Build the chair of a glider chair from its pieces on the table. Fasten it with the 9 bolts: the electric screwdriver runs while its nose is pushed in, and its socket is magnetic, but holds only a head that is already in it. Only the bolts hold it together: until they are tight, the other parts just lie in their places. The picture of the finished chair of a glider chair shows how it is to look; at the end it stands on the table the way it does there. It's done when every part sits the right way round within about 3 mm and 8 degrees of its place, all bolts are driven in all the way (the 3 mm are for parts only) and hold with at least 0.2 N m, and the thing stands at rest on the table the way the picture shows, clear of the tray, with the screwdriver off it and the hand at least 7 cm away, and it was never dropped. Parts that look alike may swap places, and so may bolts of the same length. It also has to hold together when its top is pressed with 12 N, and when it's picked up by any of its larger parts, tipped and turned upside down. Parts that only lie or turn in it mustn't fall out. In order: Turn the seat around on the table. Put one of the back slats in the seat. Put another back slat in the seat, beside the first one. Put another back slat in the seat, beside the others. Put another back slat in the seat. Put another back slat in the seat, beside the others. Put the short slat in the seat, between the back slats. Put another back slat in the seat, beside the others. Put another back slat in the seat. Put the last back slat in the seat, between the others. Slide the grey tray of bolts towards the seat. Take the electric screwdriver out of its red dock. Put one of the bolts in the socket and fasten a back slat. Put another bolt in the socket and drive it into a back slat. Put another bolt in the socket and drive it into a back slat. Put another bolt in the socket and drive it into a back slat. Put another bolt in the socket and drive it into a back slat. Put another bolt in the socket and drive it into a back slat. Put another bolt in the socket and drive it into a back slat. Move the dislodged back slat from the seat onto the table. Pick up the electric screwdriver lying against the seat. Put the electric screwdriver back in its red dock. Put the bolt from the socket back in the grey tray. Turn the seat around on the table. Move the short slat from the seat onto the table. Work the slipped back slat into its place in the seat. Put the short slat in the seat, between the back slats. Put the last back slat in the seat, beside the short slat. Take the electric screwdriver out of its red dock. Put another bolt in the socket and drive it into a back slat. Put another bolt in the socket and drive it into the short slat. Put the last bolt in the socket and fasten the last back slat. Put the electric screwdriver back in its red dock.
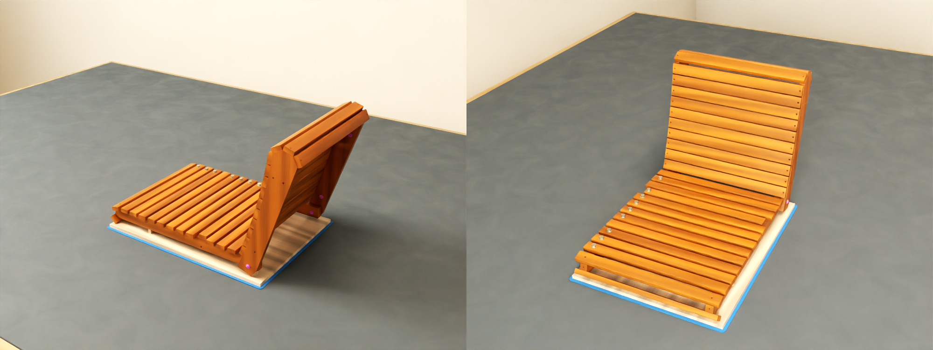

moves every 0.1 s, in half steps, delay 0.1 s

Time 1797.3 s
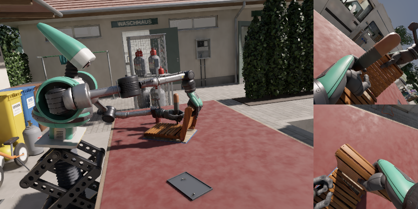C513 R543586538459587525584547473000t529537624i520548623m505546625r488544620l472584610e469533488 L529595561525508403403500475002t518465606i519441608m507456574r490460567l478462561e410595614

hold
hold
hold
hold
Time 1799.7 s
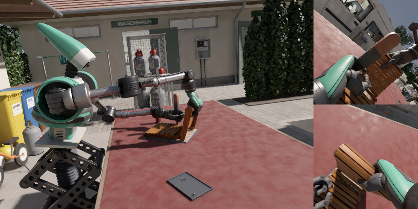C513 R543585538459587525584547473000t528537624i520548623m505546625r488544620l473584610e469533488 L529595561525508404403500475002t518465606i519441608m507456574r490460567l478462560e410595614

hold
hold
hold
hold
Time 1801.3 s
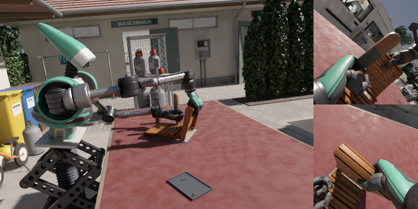C513 R543585538459587525584547473000t528536624i520547623m505546624r488544620l472584610e469533488 L529595561525508404403500475002t518465606i519441608m507456574r490460566l478462560e410595614

L501494503
L499494502
L499494502l501499499
hold
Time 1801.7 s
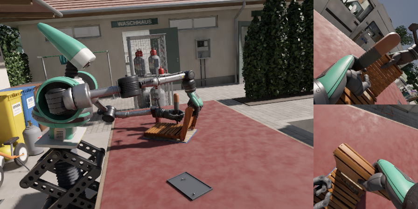C513 R543585538459587525584548473000t528536624i520547623m505546624r488543620l473584610e469533488 L529595561525508404403500475002t518465606i519441608m507456574r490460566l478462560e410595615

Rt494546473
hold
hold
hold
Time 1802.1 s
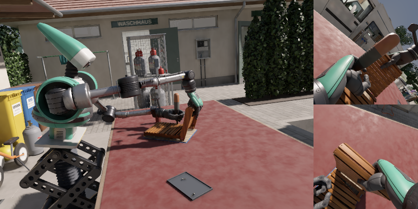C513 R543585538459587526584548473000t529537624i520547623m505546624r488543620l473584610e469533488 L529595561525508404403500475002t518465606i519441608m507456574r490460566l478461561e410595615

Rt493545473
Rt495545473
hold
hold
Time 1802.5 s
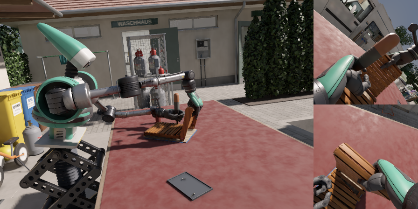C513 R543585538458587526583548473000t528537624i520547623m505546624r488544620l473584610e469533488 L529595561525508404403500475002t518465606i519441608m507456574r490460566l478461560e410595615

Rt494545473
hold
hold
hold
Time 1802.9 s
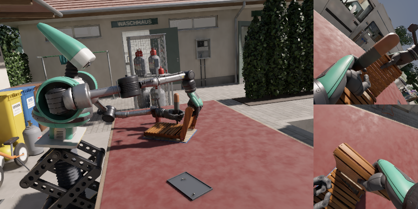C513 R543585538458587526584548473000t529537624i520547623m505546624r488544620l473584610e469533488 L529595561525508404403500475002t518465606i519441608m507456574r490460566l478461560e410595615

hold
hold
hold
L499498502
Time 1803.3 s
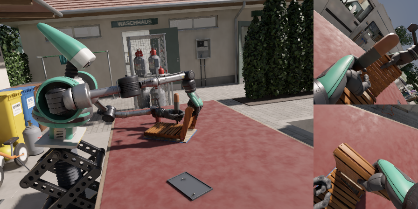C513 R543586538458587526584548473000t529536624i520547623m505546624r488543620l473584610e469533488 L529595561525508404403500475002t518465606i519441608m507456574r490460566l478461560e410595615

Rt494545474 L499496502
Rm501491494r501500499 L499494502
Rm501489494r501498499
hold
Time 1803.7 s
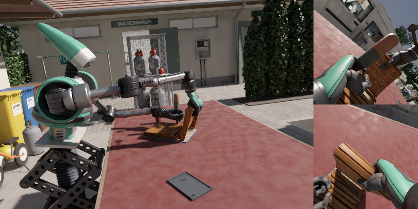C513 R543586538458587525584548473000t529537624i520547623m504546624r488543620l473584610e469533488 L529594561525508404403500475002t518465606i519441608m507456574r490460566l478461561e410595615

Rr500499500
Rr500499499
hold
Rr500498499
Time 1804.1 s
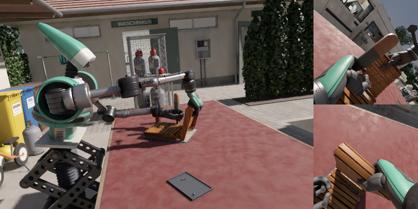C513 R543585538458587525583548473000t529537624i520547623m503546625r488543620l473584610e469533488 L529594561525507404403500475002t518465606i519441608m507456574r490460566l478461561e410595615

Rr500499500
Rm502489493
hold
Rr501498499
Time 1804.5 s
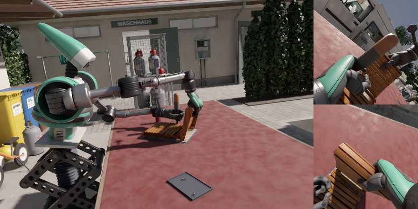C513 R543586538458587525584548473000t529537624i520547623m504546625r488543620l473584610e469533488 L529594561525508404403500475002t518465606i519441608m507456574r490460566l478461561e410594615

hold
Rt493545474
Rt494545473m501489493
hold
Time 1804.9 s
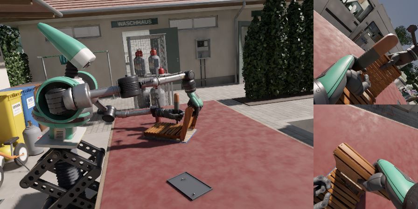C513 R543586538458587525584548473000t529537624i520547623m504546625r489543620l473584610e469533488 L529594561525508404403500475002t518465606i519441608m507456574r490460566l478461560e410594615

L500498500
L499496502
Rt495545474 L499494502
Rr500499499
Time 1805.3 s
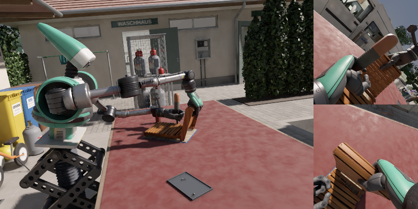C513 R543586538458587525584548473000t529537624i520547623m505546625r489543620l473584610e469533488 L529594561525508404403500475002t518465606i519441608m507456574r490460566l478461560e410594615

Ri499484491
Ri499483490
Rt494546473i499483491
hold
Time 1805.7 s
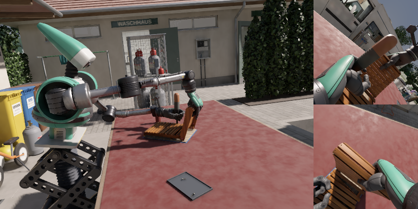C513 R543586538458587526583548473000t528537624i520547622m505546625r488544619l473584610e469533488 L529593561525507404403500475002t518465606i519441608m507456574r490460566l478461560e410594615

hold
hold
hold
R499498497i499482490
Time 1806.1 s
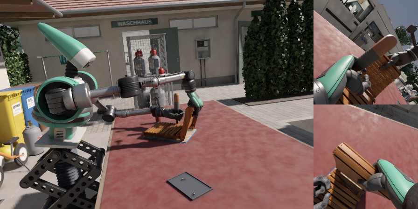C513 R543586538458587526583548473000t528536624i520547623m505546625r488544619l473584610e469533488 L529593561525508404403500474002t518465606i519441608m507456574r490460566l478461560e410594616

hold
hold
hold
hold
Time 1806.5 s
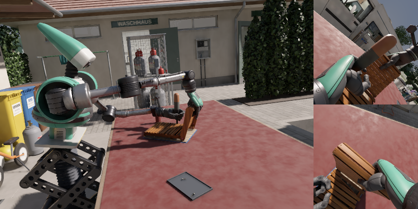C513 R543585538458587526583548473000t528537624i520547623m505547625r488544620l473584610e469533488 L529593561525508404403500475001t518465606i519441608m507456574r490460566l478461560e410594616

hold
hold
L499498502
Ri499483491 L500496500
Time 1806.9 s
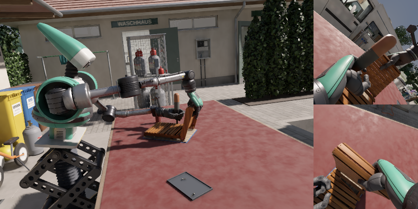C513 R543585538458587526583548473000t527537624i520547623m505547625r488544620l473584610e469533488 L529593561525508404403500475001t518465606i519441608m507456574r490460566l478461560e410594615

Ri499481490m500489493 L500496500
Ri499483491
L499496502
hold
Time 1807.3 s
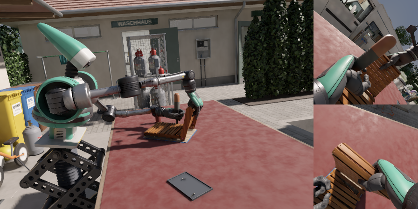C513 R543585538458587526583548472000t527536624i520547623m505546624r488544620l473584610e469533488 L529593561525508404403500474002t518465606i519441608m507456574r490460566l478461560e410594616

hold
Ri499482490
hold
hold
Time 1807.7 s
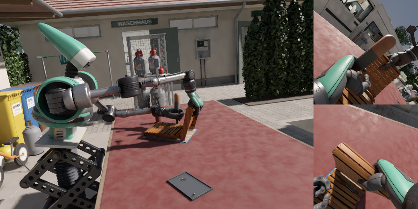C513 R543585538458587526583548473000t527537624i520547623m505546624r488544620l473584610e469533488 L529593561525507404403500475002t518465606i519441608m507456574r490460566l478461560e410594616

hold
hold
hold
hold
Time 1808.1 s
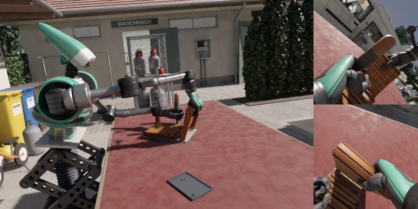C513 R543585538458587526583548473000t528536624i520547623m505546624r488544620l473584610e469533488 L529593561525508404403500475002t518465606i519440608m507456575r490460566l478461560e410594616

hold
hold
hold
hold
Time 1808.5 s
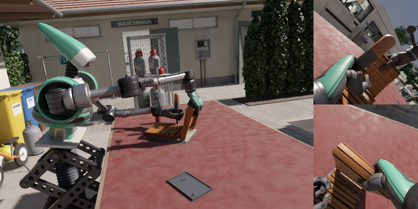C513 R543585538458587526583548473000t528537624i520547623m505546624r488544620l473584610e469533488 L529593561525508404403500475002t518465606i519440608m507457575r490460566l478461560e410594616

L499496502
L499494502
hold
hold
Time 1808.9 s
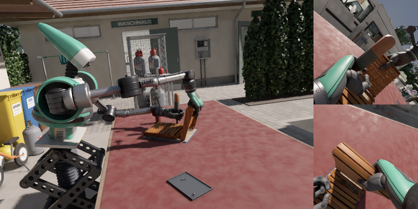C513 R543585538458587526583548473000t529536624i520547623m505546624r488544620l473584610e469533488 L529593561525508404403500475002t518465606i519440608m507456575r490460566l478461560e410594616

hold
hold
hold
hold
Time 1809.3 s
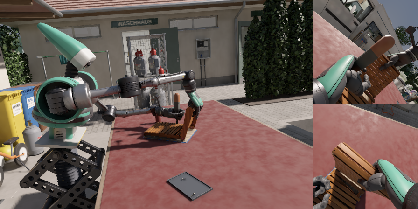C513 R543585538458587526583548473000t528537624i520547623m505546624r488544620l473584610e469533488 L529592561525508404403500475001t518465606i519441608m507457575r490460566l478461560e410594616

hold
hold
hold
hold
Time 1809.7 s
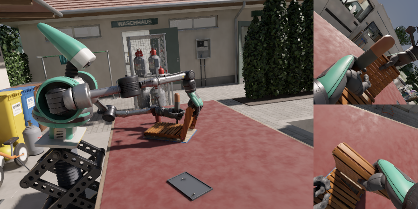C513 R543585538458587526583548473000t529537624i520548623m505547625r488544620l473584610e469533488 L529592561525507404403500475002t518465606i519440608m507457575r490460566l478461560e410594616

hold
hold
hold
hold
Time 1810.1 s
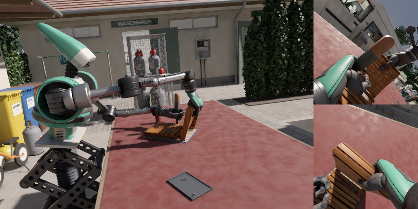C513 R543585538458587526583548473000t528537624i520548623m505546624r488544620l473584610e469533488 L529592561525507404403500475001t518465606i519440608m507457575r490460566l478461560e410594616

L497496501
L497494501
hold
Rm501490494 L499494502
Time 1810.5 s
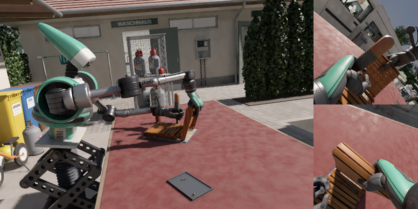C513 R543585538458587526583548473000t529537624i520547623m505546624r488544620l473584610e469533488 L529592561525507404403500475001t518465606i519440608m507457575r490460566l478461560e410594616

hold
Ri499483491
Ri499482490
Rm502489494
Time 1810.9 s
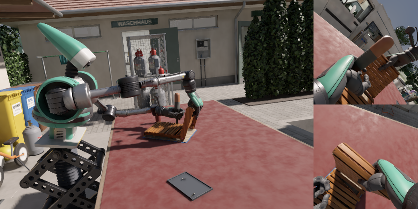C513 R543585538458587526583548473000t528537624i520547623m503546624r488544619l473584610e469533488 L529592561525507404403500475001t518465606i519441608m507457575r490460566l478461560e410594616

R498500499
hold
R497500501
hold
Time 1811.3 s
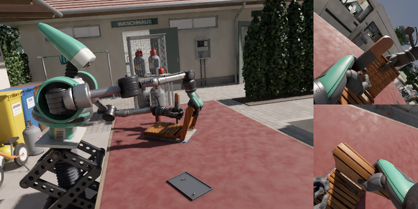C513 R543585538458587526583548472000t528536624i520547623m505546625r488544619l473584610e469533488 L529591561525507404403500475001t518465606i519441608m507457575r490460566l478461560e410593616

Ri499483491
hold
Ri499482490
hold
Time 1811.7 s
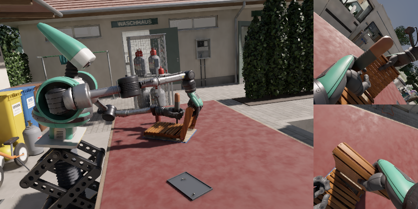C513 R543585538458587526583548473000t528536624i520547623m505546625r488544619l473584610e469533488 L529591561525508404403500475001t518465606i519441608m507457576r490460566l478461560e410593616

hold
hold
Ri499482490m500491493r500501500
Rm500489493r500499500
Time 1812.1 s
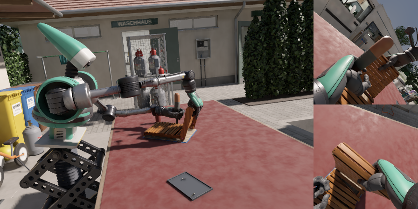C513 R543586538458587526583548473000t529536624i520547623m505546625r488544619l473584610e469533488 L529591561525507404403500474001t518465606i519441608m507457575r490460566l478461560e410594616

hold
Ri499482490
Rr501497499
Rr501498499
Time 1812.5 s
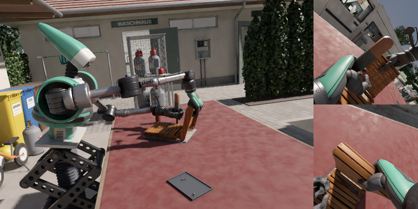C513 R543585538458587525583548473000t528536624i520547623m505547625r488544620l473584610e469533488 L529591561525508404403500475001t518465606i519441608m507457576r490460566l479461560e410593616

hold
hold
hold
hold
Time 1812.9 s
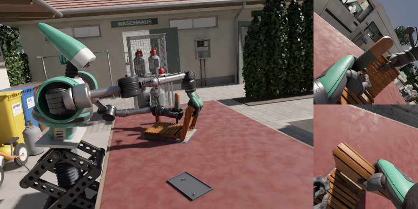C513 R543586538458587526583548473000t529537624i520548623m505547625r489544620l473584610e469533488 L529591561525508404403500475001t518465606i519441608m507457576r490460566l478461560e410593616

hold
hold
Ri499480489
hold
